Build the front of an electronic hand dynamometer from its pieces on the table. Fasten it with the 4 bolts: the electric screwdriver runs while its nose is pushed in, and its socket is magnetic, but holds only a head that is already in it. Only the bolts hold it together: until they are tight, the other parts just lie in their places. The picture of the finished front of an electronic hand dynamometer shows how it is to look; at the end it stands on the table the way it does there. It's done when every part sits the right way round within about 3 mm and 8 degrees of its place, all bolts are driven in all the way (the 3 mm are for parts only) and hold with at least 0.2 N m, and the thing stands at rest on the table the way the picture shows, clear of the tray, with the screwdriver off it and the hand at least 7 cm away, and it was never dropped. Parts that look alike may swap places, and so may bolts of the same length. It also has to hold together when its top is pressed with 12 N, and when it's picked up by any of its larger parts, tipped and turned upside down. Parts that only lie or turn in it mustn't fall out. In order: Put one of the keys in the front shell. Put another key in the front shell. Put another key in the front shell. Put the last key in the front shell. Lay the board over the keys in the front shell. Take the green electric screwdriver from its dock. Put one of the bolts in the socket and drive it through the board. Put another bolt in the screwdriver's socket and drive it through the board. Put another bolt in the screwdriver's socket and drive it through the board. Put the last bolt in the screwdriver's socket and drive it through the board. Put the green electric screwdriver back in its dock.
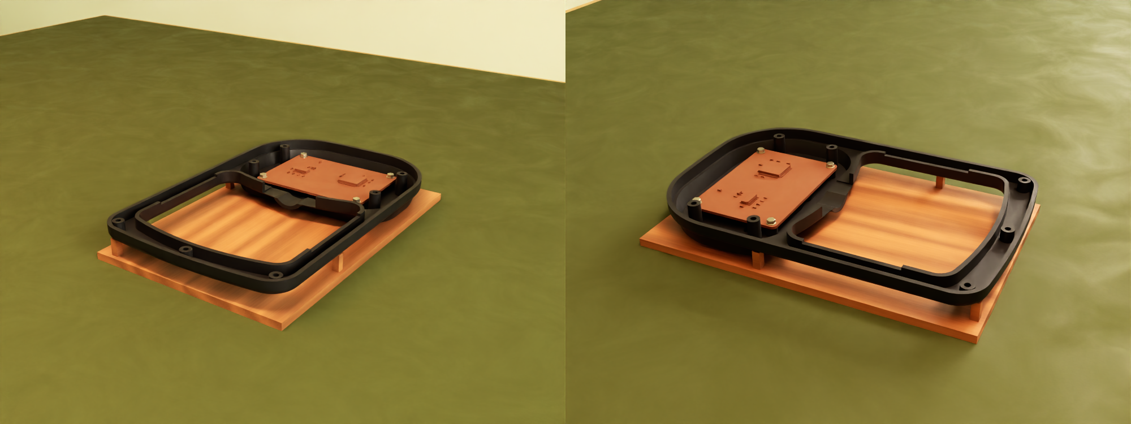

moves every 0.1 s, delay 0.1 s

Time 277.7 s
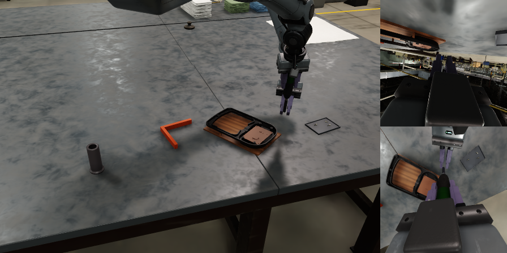C534 R585641516512594532599489495031e528540449 L590678528473556421594499467014e578578624

hold
hold
L500500501
R499496494 L501498506
R498492487500501501500 L502496511500501500520
R499492476498506502500e495490488 L496495510502501499500
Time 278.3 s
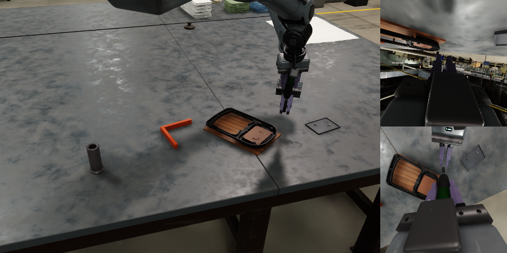C534 R585640513511594532599490495031e527539447 L591677530473556421594499467014e578577626

R502495467497511503500 L487495504505501499500e499492510
R505498460496514504500e494494488 L475499491507501498500
R504499458495515505500 L464502480508501497500e503502499
R504496462494516504500e496493493 L462501473508502497500
R500501467494517505500 L463504475509502497500e505508489
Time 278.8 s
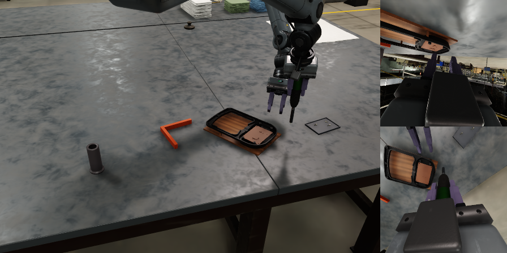C534 R586639492510597521595496470031e523537440 L576677524474566430594499465034e579575625

R494500477495517504500e497496496 L471501480507501498500
R485504486495517505500 L480502488505501499500e503508493
R479501497495516505500e499498498 L490500493
R472503505495516505500 Le501504500
R469500513495516504500e501499503
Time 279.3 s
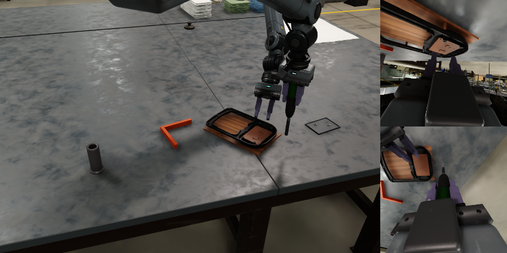C534 R577640487507599508581499441031e522536438 L567677518475572435593499463034e580577621

R465505517495516506500 Le501502502
R469506518496515505500e505504509
R472512514496512504500
R483511508498507502500
R493514503500503501500
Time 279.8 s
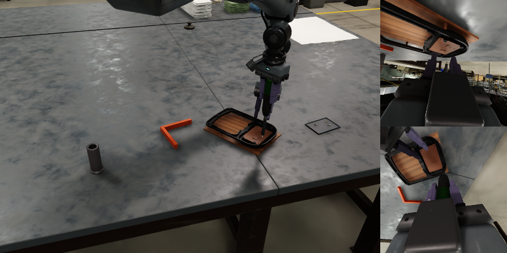C534 R562645495500600500565500424031e524540442 L566677518475572435593500463034e580578622

R499509500
R500503500
R500500500499500500500
R500499500
R501499500500500500500
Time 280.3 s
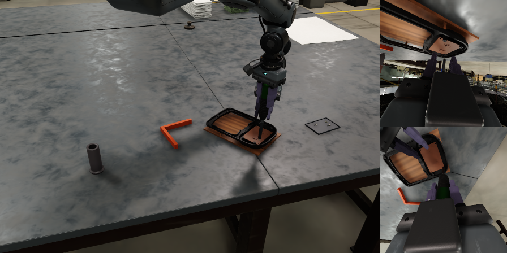C534 R561648495499600499564500423031e525542443 L567677518475572435593500463034e580578622

R501499500
hold
hold
hold
hold
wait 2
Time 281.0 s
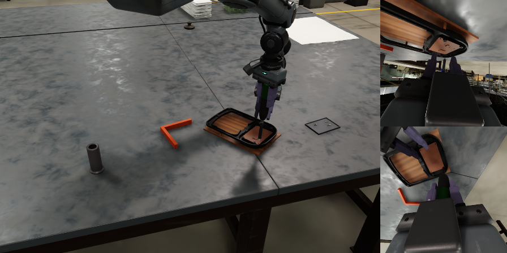C534 R561648495500600500564500423031e525542443 L566677518475572435593500463034e580578622

hold
hold
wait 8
L500501497
L498505491
L496509486
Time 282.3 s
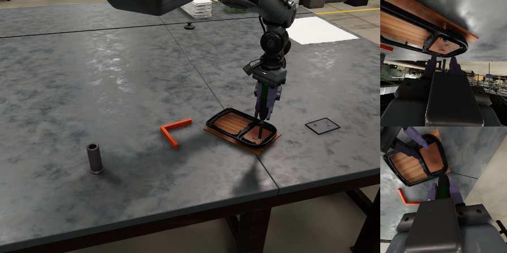C534 R561648495500600500564500423031e525542443 L566678517475572435593500463034e580579620

L494511484
L495512487
L498511493
L499509498
L500506500
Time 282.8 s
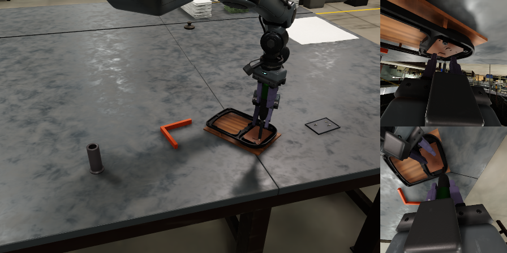C534 R561648495499600500564500423031e525542443 L564684511475572435593500463034e580584614

L500504500
L500504500
L500504500
L500503500
L500503500
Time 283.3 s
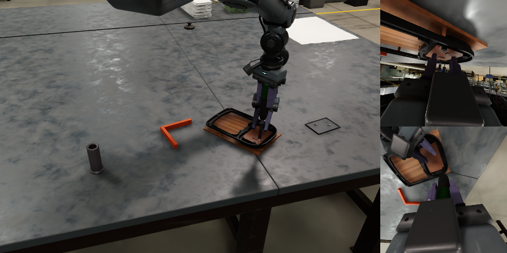C534 R561648495500600500564500423031e525542443 L564686511475572435593500463034e579585613

L500504501
L500503501
hold
hold
hold
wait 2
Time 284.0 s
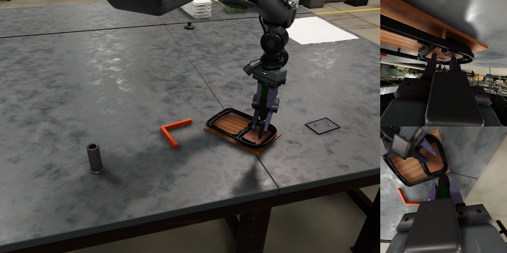C534 R561648495500600500564500423031e525542443 L564687511474571435593500463034e579586613

hold
hold
hold
hold
hold
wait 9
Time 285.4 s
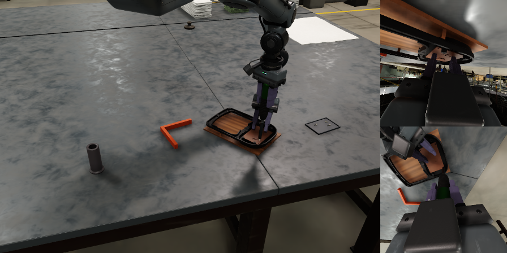C534 R561648495500600500564500423031e525542443 L564687511474571435593500463034e579586613

hold
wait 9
R499501500
R499505501
R499506501
R499505500
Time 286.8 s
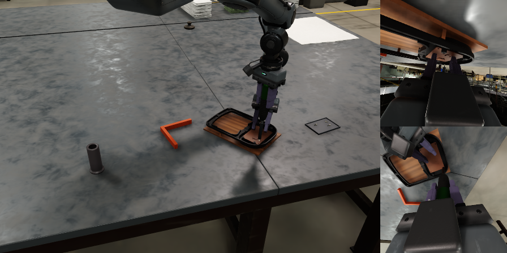C534 R561649495500600500564500423031e525544443 L564687511474571435593500463034e579586613

R499503499
R499502500
R499502500
R499502500
hold
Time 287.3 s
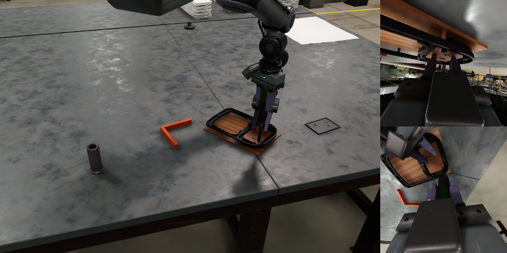C534 R561651495500600500564500423031e525545443 L564687511474571435593500463034e579586613

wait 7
R501500500
hold
R501501501
R501501501
R502501500
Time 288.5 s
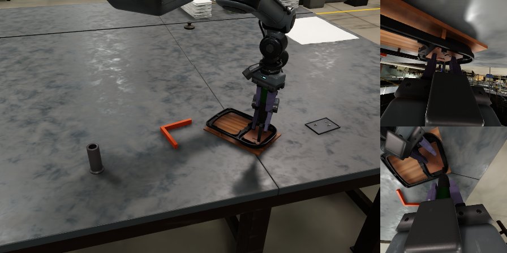C534 R561651495499600500564500423031e525545444 L564687511474571435593500463034e579586613

hold
hold
hold
R500499500
R499500500
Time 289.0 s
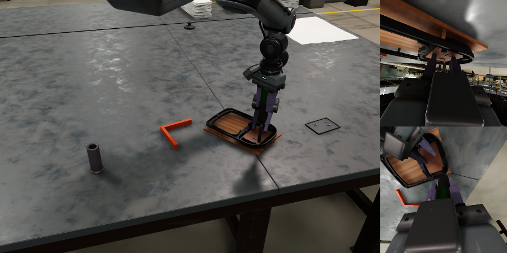C534 R561652495499600500564500423031e525545443 L564687511474571435593500463034e579586613

hold
hold
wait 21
R500500500
R500501499
R500502499
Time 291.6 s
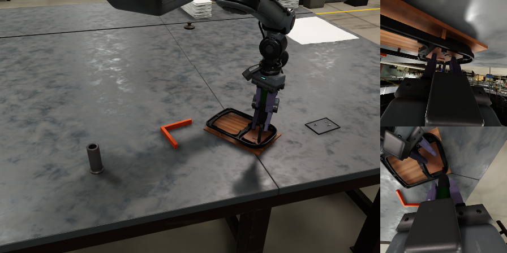C534 R561652495499600500564500423031e525546443 L564687511474571435593500463034e579586613

R499502500
R499503500
R499504500
R499505500
R498505500
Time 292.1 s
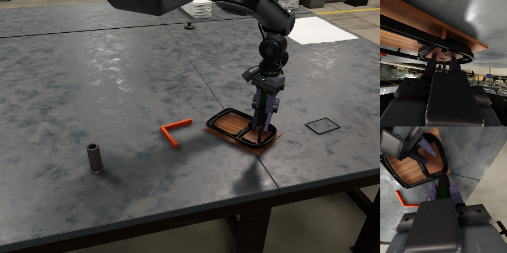C534 R561653495500600500564500423031e525546443 L564687511474571435593500463034e579586613

hold
R498504500
hold
R499504500
hold
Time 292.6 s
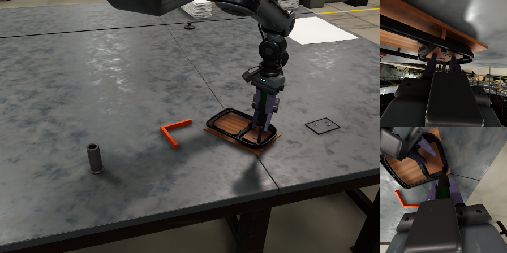C534 R561653495500600500564500423031e525546443 L564687511474571435593500463034e579586613

hold
hold
R498504500
hold
R498504501
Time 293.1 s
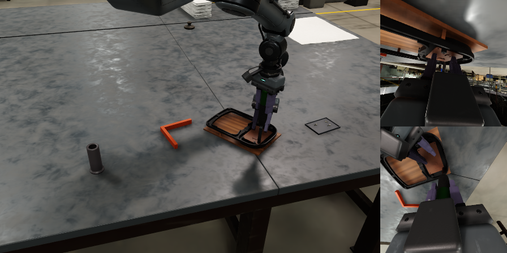C534 R561653495500600500564500423031e525546443 L564687511474571435593500463034e579586613

hold
hold
R498504500
hold
hold
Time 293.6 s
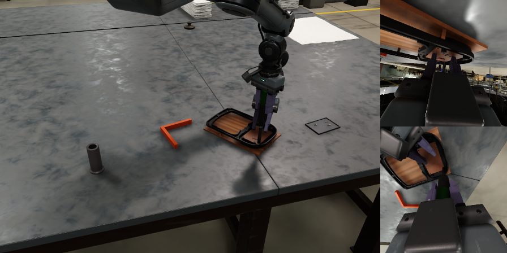C534 R561654495500600499564500423031e525547443 L564687511474571435593500463034e579586613

R498504500
hold
hold
R498504500
hold
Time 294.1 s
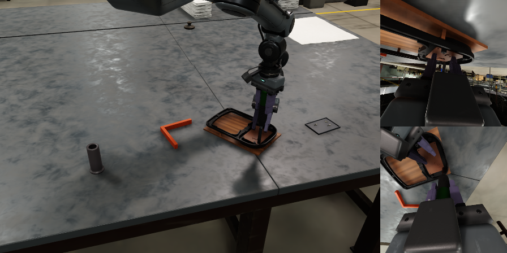C534 R561654495500600500564500423031e525547443 L564687511474571435593500463034e579586613

hold
hold
R498504500
hold
hold
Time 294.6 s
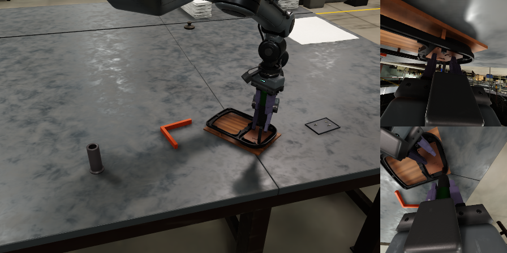C534 R561654495500600500564500423031e525547443 L564687511474571435593500463034e579586613

R498504500
hold
hold
R498504500
hold
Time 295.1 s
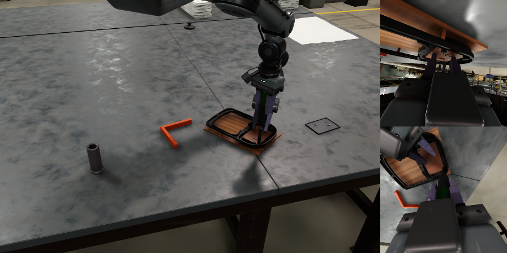C534 R561654495500600500564500423031e525547443 L564687511474571435593500463034e579586613

hold
R498504501
hold
hold
hold
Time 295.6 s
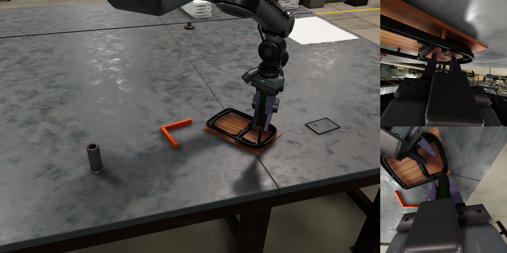C534 R561654495500600499564500423031e525547443 L564687511474571435593500463034e579586613

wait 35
R498502500
R498499500
R499496500
R500493500
R500486500e500488500
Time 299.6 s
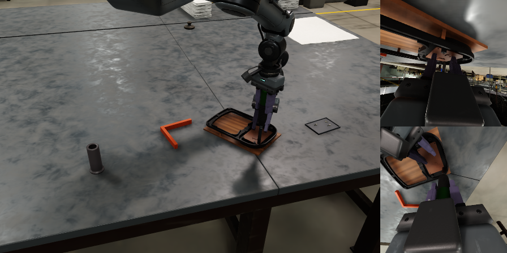C534 R561653495500600500564500423031e525546443 L564687511474571435593500463034e579586613

R500479500 Le500499498
R500472500e499481496 L501501501
R498466500 L501499500
R500468500 L502493501
R500480500 L502485503
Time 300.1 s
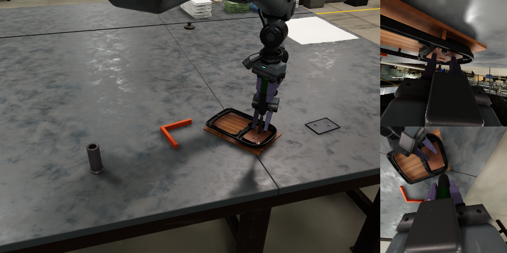C534 R560639495500600500564500423031e523536441 L564686512474572435593500463034e579584613

R500489501 L505475511
L508467517500499500474
R501499501 L514470509502495501500
L517481494504490503500
L519491481505487505500
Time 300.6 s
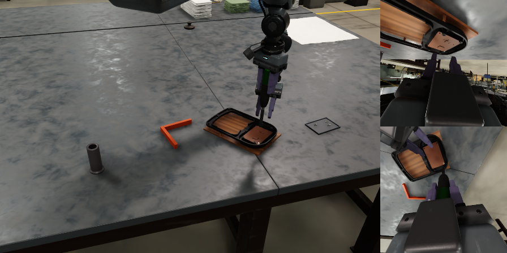C534 R560635496499600500564500423031e523535440 L569672516478573435595501469034e581575621

L520498476506485505500
L521501473507483505500
L520502471507483505500
L520501471507483505500
L520501473506483505500
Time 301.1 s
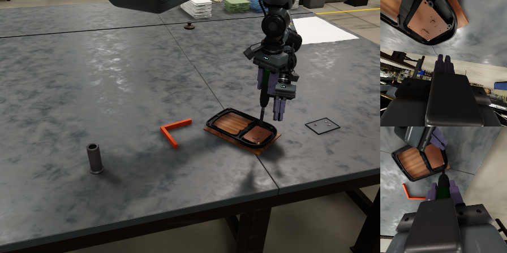C534 R560635495499600500564500423031e523535440 L580671502489579439599513499006e584579608

L520501474506484505500
L520500473507484505500
L520500472507483505500
L520500473507483505500
L519501477507484505500
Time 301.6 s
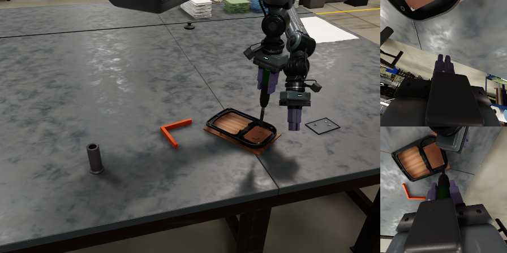C534 R560635495499600500564500423031e523535440 L590672487499585448592521532006e584581589

L519501482507484505500
L518502490506483505500
L516504498506483504500
L515507507507484505500
L514507514507484505500
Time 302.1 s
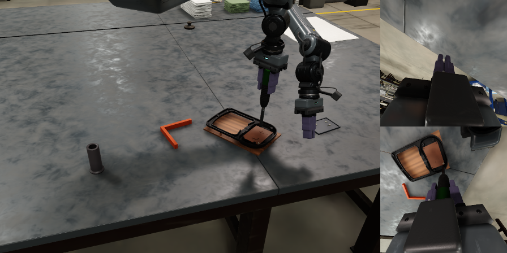C534 R560635495499600500564500423031e523535440 L600673481505591460575523562006e583582576

L514507521507483505500
L512509528507483505500
L512509531506484505500
L512510532506484505500
L512510533507483505500
